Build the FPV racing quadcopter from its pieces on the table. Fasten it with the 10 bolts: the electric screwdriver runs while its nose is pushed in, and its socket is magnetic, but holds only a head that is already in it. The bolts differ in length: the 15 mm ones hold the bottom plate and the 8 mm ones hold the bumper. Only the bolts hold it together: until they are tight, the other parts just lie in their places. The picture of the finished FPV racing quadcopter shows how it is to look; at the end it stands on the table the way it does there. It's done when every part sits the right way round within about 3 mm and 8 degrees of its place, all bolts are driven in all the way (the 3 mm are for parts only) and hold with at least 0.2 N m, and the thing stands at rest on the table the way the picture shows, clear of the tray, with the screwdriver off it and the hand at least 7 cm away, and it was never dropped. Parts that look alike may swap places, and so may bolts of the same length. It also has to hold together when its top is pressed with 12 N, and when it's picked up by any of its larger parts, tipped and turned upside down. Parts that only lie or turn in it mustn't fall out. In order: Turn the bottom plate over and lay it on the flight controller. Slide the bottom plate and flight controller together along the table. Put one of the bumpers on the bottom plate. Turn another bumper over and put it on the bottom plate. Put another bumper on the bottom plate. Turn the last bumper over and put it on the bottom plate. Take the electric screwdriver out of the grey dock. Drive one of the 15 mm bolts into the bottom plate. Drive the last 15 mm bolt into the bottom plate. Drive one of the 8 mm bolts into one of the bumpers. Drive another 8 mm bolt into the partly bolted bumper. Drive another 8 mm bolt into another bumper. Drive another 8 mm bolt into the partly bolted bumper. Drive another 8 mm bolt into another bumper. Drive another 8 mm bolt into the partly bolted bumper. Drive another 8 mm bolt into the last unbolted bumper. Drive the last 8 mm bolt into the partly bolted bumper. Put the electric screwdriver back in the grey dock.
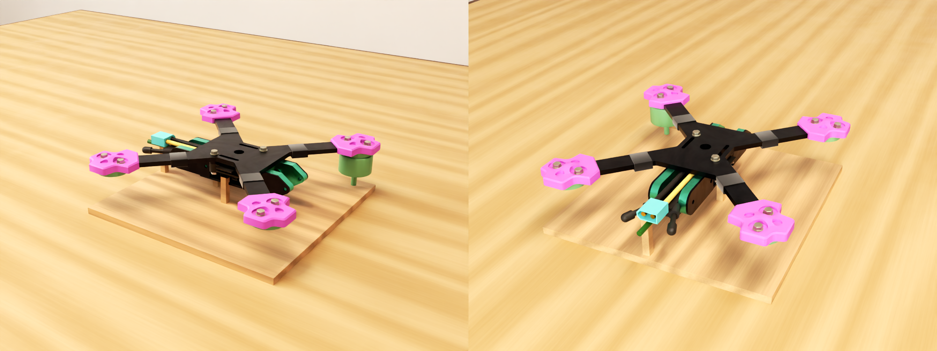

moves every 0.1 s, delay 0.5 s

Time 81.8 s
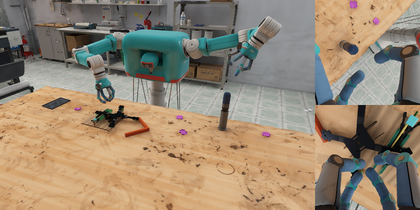C526 R431631527521597490426522563002t500488618i521500619m500504615r481500618e382583595 L591577500455587521414452516034t500526611i594500610m500479608r409500613e621552558

Rm500493497r503500500 Lt500499500
Rt500507497i497500499m500492496r503500499
Rt500508497i497500500r503500499
Rm500491495r503500499
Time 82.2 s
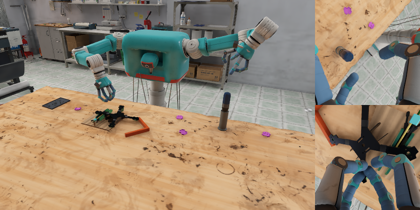C526 R434629526529595486437530571000t500491619i516500618m500501617r487500617e381584596 L583576501449583523419444520048t500531611i596500609m500470611r405500610e620552557

Rt500509496i498500500r504500499
Ri497500500m500490495
Rt500510495i497500499m500489494r504500498
Ri497500499r505500498
Rt500511495i497500499m500488493
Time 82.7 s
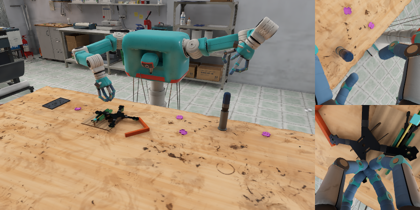C526 R434629526529595486437530571000t500492621i512500617m500500618r489500617e381584596 L583576501449583523419444520048t500531612i596500608m500469611r405500609e620552557

Rt500511494r505500498
Ri496500498m500487492r505500498
Rt500512493r506500497
Ri496500498m500486491
hold
Rm500486491
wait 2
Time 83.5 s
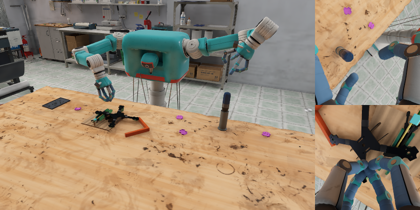C526 R434629526529595486437530571000t500492622i511500618m500500620r490500618e381584596 L583576501449583523419444520048t500531612i596500608m500469611r405500609e620552557

Rt500513493
hold
Ri496500498r506500497
hold
Rm500485490
Ri496500498
Rt500513492r506500497
hold
